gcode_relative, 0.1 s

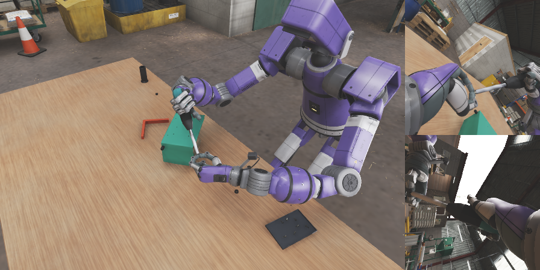R 673 -115 360, 92 39 -6, -29 79 54, 0, tips 64 97 78, 21 40 88, 5 33 79, -11 26 63. L 636 -46 217, -9 -99 -5, -100 9 0, 0, tips 18 -39 106, 19 -51 108, 7 -45 63, -10 -43 56. Base. Camera 998 475 845, -45 -61 -65, -80 60 0

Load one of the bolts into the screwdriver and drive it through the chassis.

T1 G91 G1 X1.2 Y3.5 Z1.5 A-1.9 B1.3 C-1.6 S0.0
T2 M100 (index) 0.2 -1.0 0.8
